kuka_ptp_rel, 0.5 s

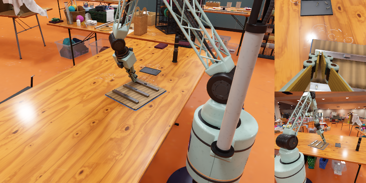R joints 9 37 122 -55 35 146, 630 -258 47, -8 -46 -88, -97 24 -4, 6. Torso joints 5. Base. Camera -7 943 728, 39 -77 -50, -89 -46 1

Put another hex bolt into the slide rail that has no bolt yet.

PTP_REL {A1 0.10, A2 0.17, A3 -0.03, A4 -0.22, A5 -0.11, A6 0.16}
GRIP(0.0)
